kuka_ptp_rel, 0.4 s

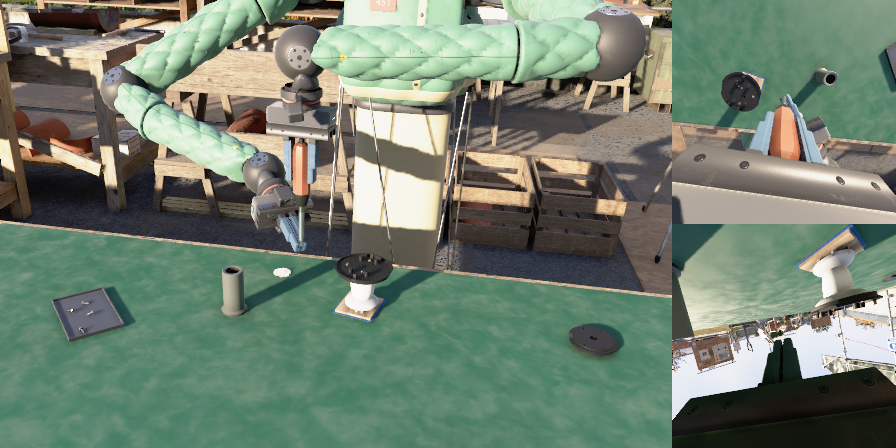R joints 36 53 -71 119 -13 -30 -110, 708 -114 126, 77 55 -33, -58 81 0, 2. L joints 84 19 -91 100 82 -88 75, 719 -107 266, 1 0 -100, -11 -99 -1, 29. Torso joints 775. Base. Camera 1753 144 668, -89 -16 -42, -19 98 3

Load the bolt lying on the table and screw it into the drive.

R: PTP_REL {A1 -0.41, A2 -0.19, A3 0.15, A4 -0.33, A5 -0.48, A6 0.23, A7 0.13}
R: GRIP(0.3)
L: PTP_REL {A1 0.14, A2 0.07, A3 -0.57, A4 -0.18, A5 0.20, A6 0.78, A7 -16.51}
L: GRIP(0.0)
SET_torso({t1 4.3})
